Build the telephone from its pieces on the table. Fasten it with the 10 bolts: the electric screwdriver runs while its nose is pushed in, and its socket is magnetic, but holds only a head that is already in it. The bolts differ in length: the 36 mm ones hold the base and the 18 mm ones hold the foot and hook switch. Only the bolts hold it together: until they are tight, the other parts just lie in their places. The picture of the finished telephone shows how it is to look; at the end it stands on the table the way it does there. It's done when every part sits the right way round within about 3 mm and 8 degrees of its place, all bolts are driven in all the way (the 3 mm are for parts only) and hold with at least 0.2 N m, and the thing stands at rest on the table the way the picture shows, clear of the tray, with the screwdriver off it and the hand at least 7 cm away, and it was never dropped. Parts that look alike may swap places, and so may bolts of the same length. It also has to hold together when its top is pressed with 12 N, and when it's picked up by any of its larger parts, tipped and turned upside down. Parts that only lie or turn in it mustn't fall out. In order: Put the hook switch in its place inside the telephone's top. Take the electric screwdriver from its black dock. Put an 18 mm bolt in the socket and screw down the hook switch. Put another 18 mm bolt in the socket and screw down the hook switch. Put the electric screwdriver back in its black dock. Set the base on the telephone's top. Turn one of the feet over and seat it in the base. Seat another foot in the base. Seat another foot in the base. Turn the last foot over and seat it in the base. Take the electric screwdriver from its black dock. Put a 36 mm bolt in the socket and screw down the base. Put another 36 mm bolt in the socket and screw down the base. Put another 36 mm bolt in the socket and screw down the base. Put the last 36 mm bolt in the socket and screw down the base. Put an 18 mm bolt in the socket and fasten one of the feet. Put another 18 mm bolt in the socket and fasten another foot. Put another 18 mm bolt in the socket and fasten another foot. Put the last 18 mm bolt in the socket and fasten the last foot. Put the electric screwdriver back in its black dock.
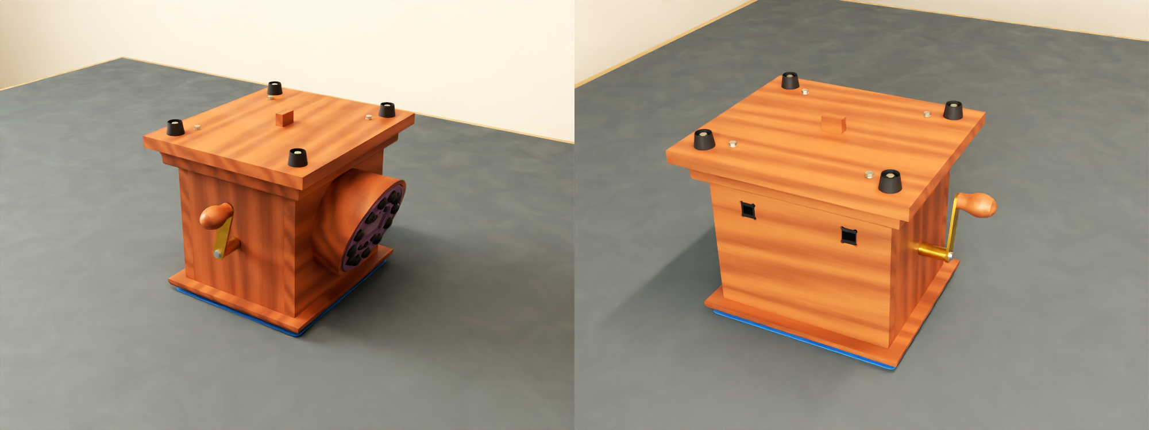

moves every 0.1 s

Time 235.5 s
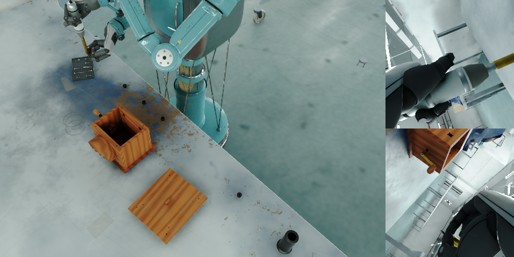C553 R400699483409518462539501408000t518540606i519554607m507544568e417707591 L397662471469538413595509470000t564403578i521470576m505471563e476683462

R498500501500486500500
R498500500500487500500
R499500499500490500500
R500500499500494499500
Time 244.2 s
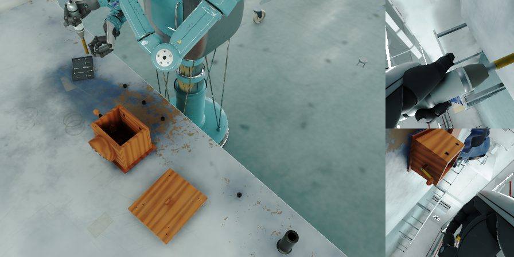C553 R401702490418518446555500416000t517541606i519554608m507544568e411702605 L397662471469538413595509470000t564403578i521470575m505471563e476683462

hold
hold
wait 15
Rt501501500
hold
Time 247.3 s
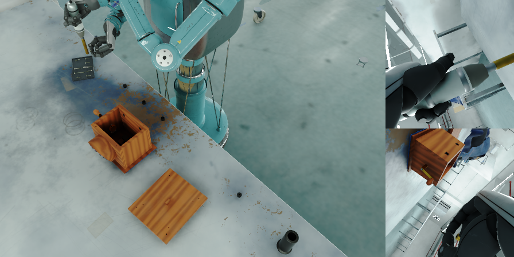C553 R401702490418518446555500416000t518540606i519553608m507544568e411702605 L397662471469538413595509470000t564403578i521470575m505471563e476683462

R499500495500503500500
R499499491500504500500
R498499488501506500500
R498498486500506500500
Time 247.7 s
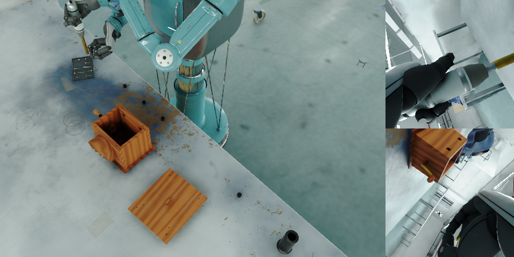C553 R400702487415518451550500413000t518540606i519553608m507544568e413704600 L397662471469538413595509470000t564403578i521470575m505471563e476683462

R499498487500506500500
R499498491500505500500
R500498494
R500498497500501500500
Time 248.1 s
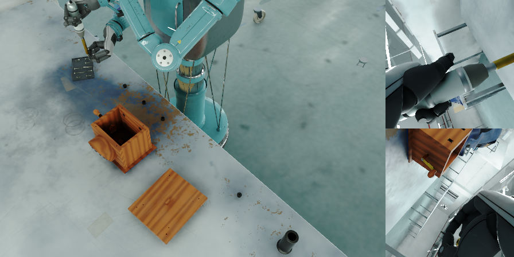C553 R399701483412518457544500410000t518540606i519553608m507544568e417707593 L397662471469538413595509470000t564403578i521470575m505471563e476683462

hold
hold
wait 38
R500499500
hold
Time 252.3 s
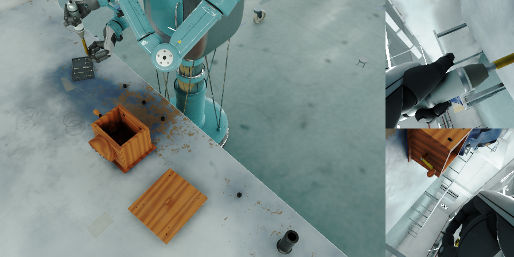C553 R399701483412518457544500410000t518540606i519553608m507544568e417707593 L397662471469538413595509470000t564403578i521470575m505471563e476683462

R500497500
R500496500
R500496500500499500500
R500496500
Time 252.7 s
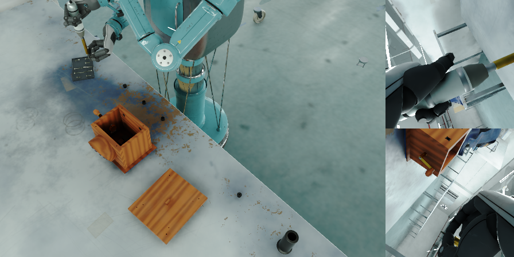C553 R399699482412518456545500410000t518540606i519553608m507544568e416707592 L397662471469538413595509470000t564403578i521470575m505471563e476683462

R500497500500498500500
R500498501500496500500
R500498501500492500500
R500499501500490500500i500498498
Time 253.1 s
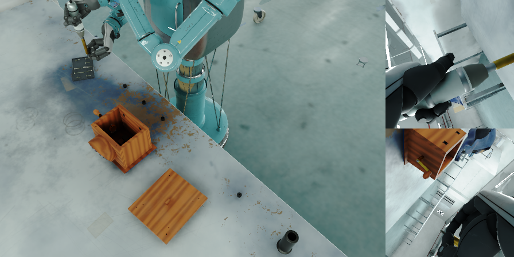C553 R400698483416518449552500414000t519540606i519554608m507544568e412705594 L397662471469538413595509470000t564403578i521470575m505471563e476683462

R500499501500490500500t499501500
R500500501500492500500
hold
R500499500500500500500
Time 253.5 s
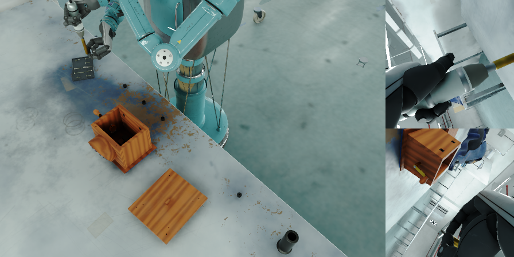C553 R400698483421518442559500419000t518540607i519553607m507544568e406701598 L397662471469538413595509470000t564403578i521470575m505471563e476683462

R500499500500504500500
R500500500500508500500t500502499i500499501
R500500499500511500500
R500500499500514500500i500499500
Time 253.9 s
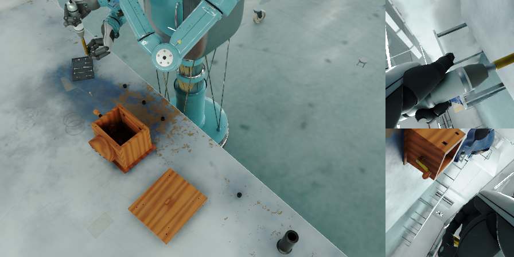C553 R399698483414518452549500413000t518541606i519553608m507544568e412705595 L397662471469538413595509470000t564403578i521470575m505471563e476683462

R500500498500514500500
R500500498500514500500t500502499
R501500499500512500500
R502499499500509500500
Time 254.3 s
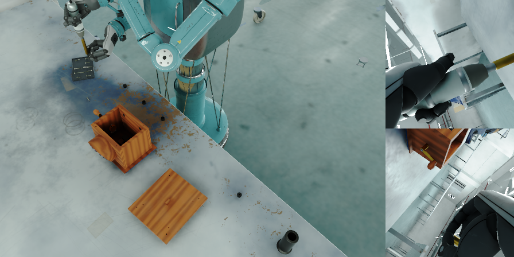C553 R399698483407518469532500405000t518541606i519552607m507544568e423709588 L397662471469538413595509470000t564403578i521470575m505471563e476683462

R502499499500505500500
L500500500
R500500501500497500500
R500500502500493500500e484495510
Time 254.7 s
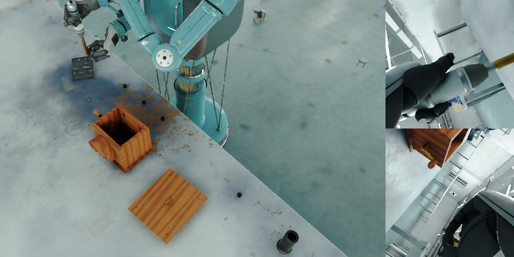C553 R400698483406518470530500405000t518541606i519552607m507544568e425710586 L397662471469538413595509470000t564403578i521470575m505471563e476683462

R499499502500490500500
R498500501500487500500
R498500501500486500500
R498500501500486500500
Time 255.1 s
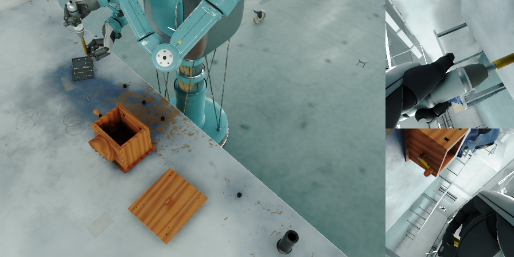C553 R399698483414518453548500412000t518541606i519553607m507544568e415706593 L397662471469538413595509470000t564403578i521470575m505471563e476683462

R499499500500487500500
R499500499500490500500
R500500499500494500500
hold
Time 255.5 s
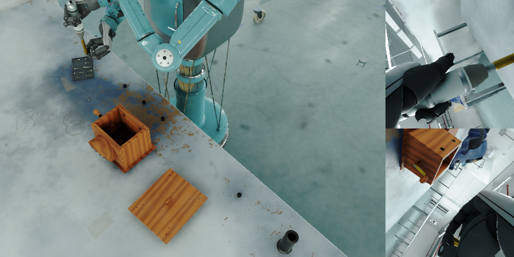C553 R400698482420518442559500419000t518541606i519553607m507544568e407701597 L397662471469537413595509470000t564403578i521470575m505471563e476683462

R500499499500501500500
R500499499500505500500
R501500500500509500500
R500500500500498500500
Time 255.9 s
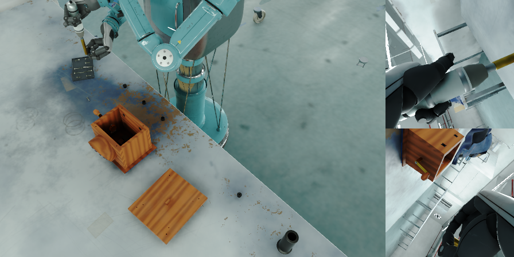C553 R400698482417518448553500415000t518541606i519553607m507544568e410704595 L397662471469537412595509470000t564403578i521470575m505471563e476683462

hold
hold
hold
hold
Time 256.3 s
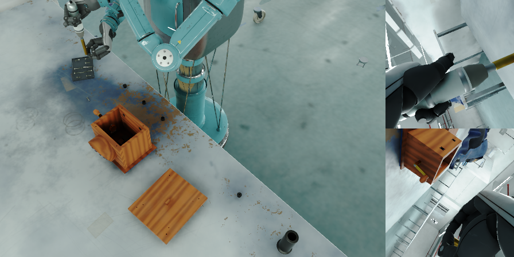C553 R400698482420518443558500418000t518541606i519553607m507544568e407702597 L397662471469537412595509470000t564403578i521470575m505471563e476683462

hold
hold
hold
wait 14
R500501500
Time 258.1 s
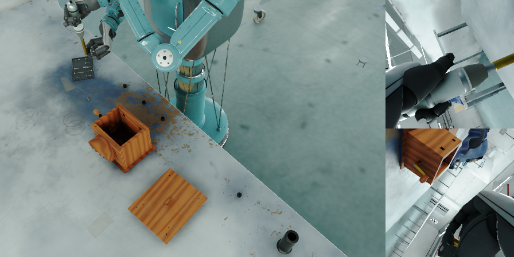C553 R400698482420518443558500418000t518541606i519553607m507544568e407702597 L397662471469537412595509470000t564403578i521470575m505471563e476683462

R500502500
R500505500
R501507500 L500499500
R504507502
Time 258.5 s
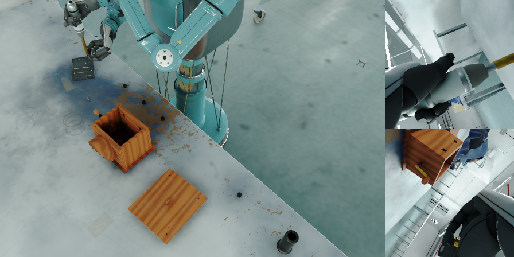C553 R400700482420518443558500418000t518541606i519553607m507544568e408702597 L397662471469538413595509470000t564403578i521471575m505471563e476683462

R507505505
R511502508
R513499510
R514498510
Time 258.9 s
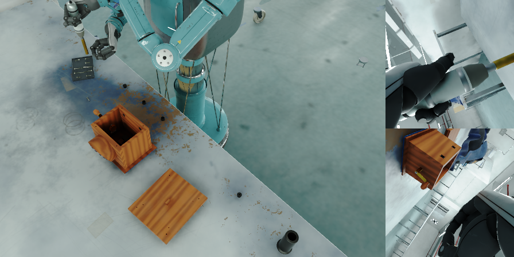C553 R404701486420518443558500418000t518541606i519553607m507544568e411703600 L397662471469538413595509470000t564403578i521471575m505471563e476683462

R513497509
R511497507 L500500500500500500500
R508497505
R505499502
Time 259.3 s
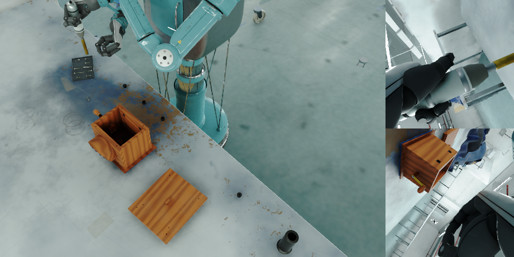C553 R408700488420518443558500418000t518541606i519553607m507544568e414704602 L397662471469537412595509470000t564403578i521471575m505471563e476683462

R502500501
hold
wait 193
R499500500 L501499500
R497503500501502498500 L502499497
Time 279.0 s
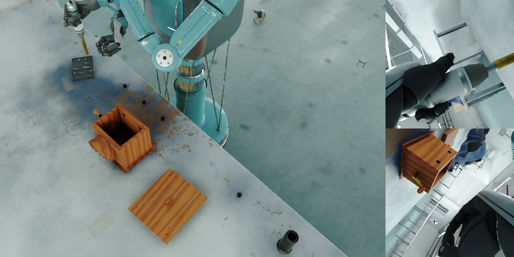C553 R408700488420518443558500418000t518541606i519553607m507544568e414704603 L397662471469537412595509470000t564403578i521471575m505471563e476683462

R495506500502505496500 L504500493
R492510500504509493500 L506501488
R489513500505512490500 L509501483500499500500
R487515501505513489500 L511501479
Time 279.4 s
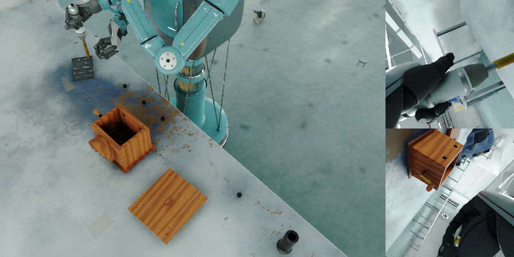C553 R405704489416529454548499412000t518541606i519553607m507544568e417706599 L399663466469537412595509471000t564403578i521471575m505471563e479684459

R486516501505514488500 L513501475
R487516501505514488500t500500499i500501500m500500502 L514502473501499500500
R488516501504514488500t500498500i500503500m500501503 L515502472
R489516501503514487500t500497501i500503501m500501504 L515502472500499499500
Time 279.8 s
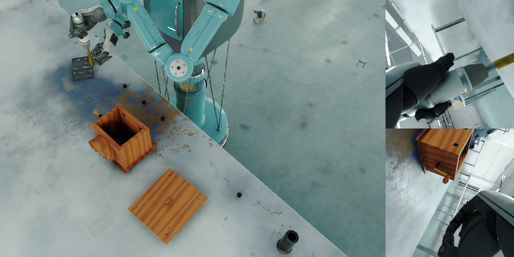C553 R400710490415543471532499405000t518541606i519553607m507544569e423709593 L405663456470537412595509472000t564403578i521471575m505471563e488685452

R490516501502514487500t500497501i500503501 L515501473500499499500
R490515501502514487500 L516501473
R491515501502514487500t499498500i499501500m500499503e506502484 L517502473500499500500
R492515500501514487500t500499500e499500485 L517502472500498500500
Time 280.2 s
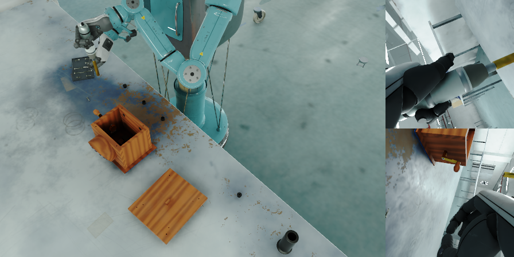C553 R395719491422562492509499400000t518538607i519557608m507545573e427711586 L412664444471537412596508473000t564403578i521471575m505471563e498686446

R492514500500514487500t500499500i500501500m500499501e494499487 L517502472
R492514500499514487500t500499500i500501500m499500500e492498488 L517502473501499500500
R492513499498513487500e491498489 L518502474
R493513499498513487500e491497489 L518501474500499500500e529494486
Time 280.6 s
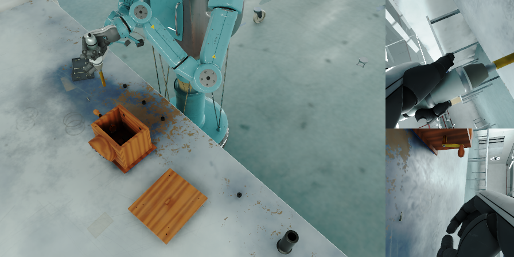C553 R392725491435576506489498401000t518537607i519557608m506544574e425710581 L420665432473537411596509474000t564403578i521471575m505471563e509685440

R494512498497514487500t500499500e491497490 L518502474
R494512498497514488500e491496491 L518502474500499500500
R494513497496514488500t500499500i500501500e491497492 L518502474
R494512496495513488500e491497493 L518502474501499500500
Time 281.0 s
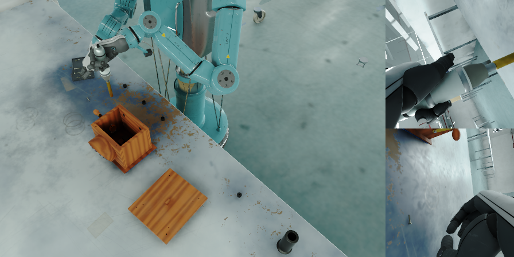C553 R390731490452587513469497405000t518536606i519558608m506544574e421708576 L428666422474537411596509475000t564403578i521471575m505471563e522683436

R495512496494513488500t500499500e491497494 L519502474
R495510496494514488500e491496494 L520501475500499500500
R494510495494514488500t500499500i499501500e492496495 L520501475500499500500
R494510494493514489500e492496496 L520502475
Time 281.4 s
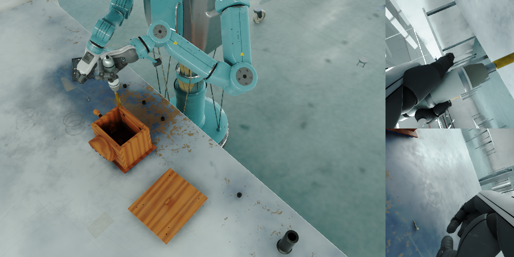C553 R389736488471595514450497413001t517535606i519558608m506544574e417707574 L436667411475537411597509476000t564403578i521471575m505471563e535679434

R494510494492513490500t500499500e492496497 L520502475501499499500
R494509493491513490500i500501500e492497498 L520502476
R493510493491513490500t500499500e493497498 L520501476500499500500
R493510493491513491500e493497499 L520502477500499500500
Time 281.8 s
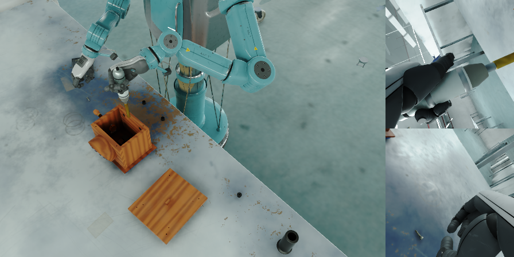C553 R387741485488599506434497425002t517535606i518559608m506544574e414706573 L445668401476537410597508477000t564403578i521470575m505471563e547673433

R494511494492512493500e494497500 L519501479500499500500
R496514495494509495500 L516501482
R497516497496506496500 L513500486500499500500
R499515499 L509500490
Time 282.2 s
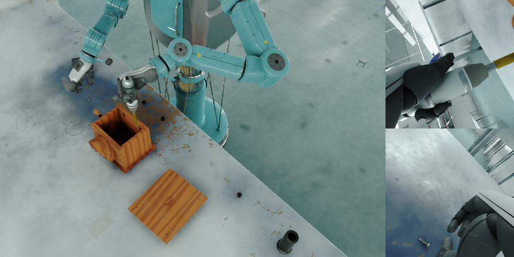C553 R385746483497600499424497435003t517534606i518560608m506544574e414705572 L452669393477537410597509478000t564403578i521470575m505471563e556667434

R500511500 L506501494
R500506500 L503500497
hold
hold
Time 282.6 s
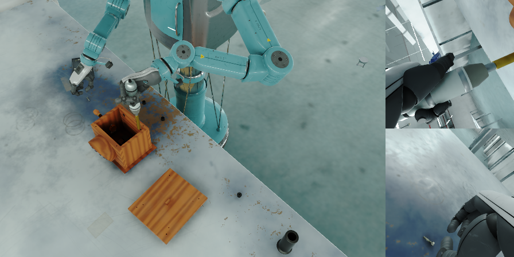C553 R385749483497600498424497435003t517534606i518560608m506544574e415705572 L453669391477537410597508479000t564403578i521470575m505471563e558665434

hold
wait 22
R501502500499500500500
R502505499
R503509497
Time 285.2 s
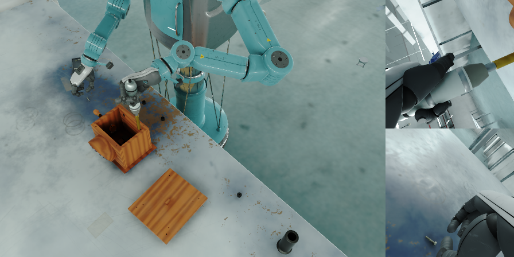C553 R385751482497600497424496435003t517534606i518560608m506544574e415706572 L453669391477537410597508479000t564403578i521470575m505471563e558665434

R505513495
R505515495499501501500
R504515497
R502513499
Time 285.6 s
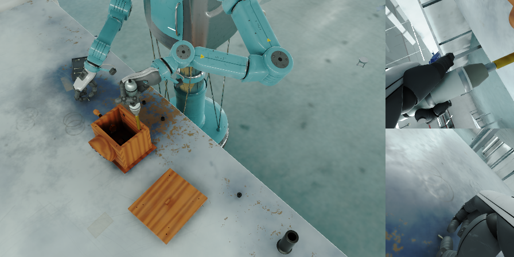C553 R387757481496600497423495436003t517534606i518560608m506544574e418706571 L453669391477537410597508479000t564403578i521470575m505471563e558665434

R501511500t500501500i500499500
R501508500
R501505500
R500503500
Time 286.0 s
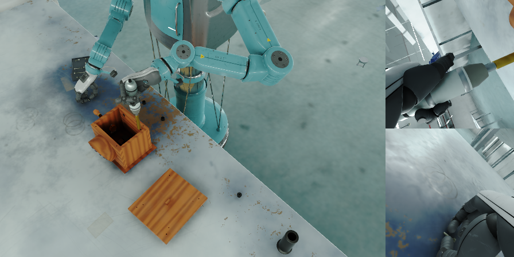C553 R387759480496600496423495436001t517535606i518559608m506544574e418707570 L453669392477536410597508479000t564403578i521470575m505471563e558665434

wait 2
Rt500502500i500498500
Rt501501500i500498499
Rt501503498i501496498m500500498
Rt501506497i501494497m501500497
Rm501500497
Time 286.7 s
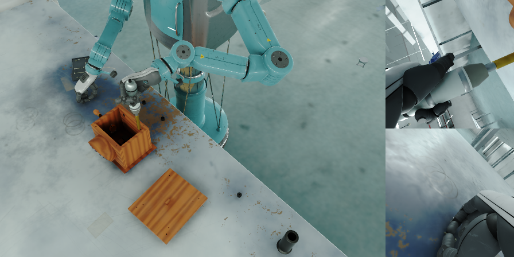C553 R387759480496600496423495436000t518538604i519555606m506544572e418707570 L453669391477537410597508479000t564403578i521470575m505471563e558665434

R501501500i500496499m500500497
Rm500500497
Rt500503499i500496499m500500497
Ri501496499m500500497
